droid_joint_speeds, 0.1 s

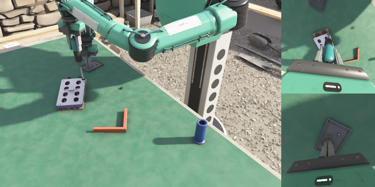R joints 90 62 -119 116 -104 64 -172, 474 -333 775, 0 0 -100, -75 66 0, 2. L joints 79 -9 -67 67 68 -109 100, 598 -157 990, -1 3 -100, -50 87 3, 33. Torso joints 600. Base. Camera 975 886 1527, -46 -66 -59, -82 57 0

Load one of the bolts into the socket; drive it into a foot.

[0.00, 0.00, 0.00, 0.00, 0.00, 0.00, 0.00, 1.00, 0.00, 0.00, 0.00, 0.00, 0.00, 0.00, 0.00, 0.78, 0.000, 0.000, 0.000, 0.00]
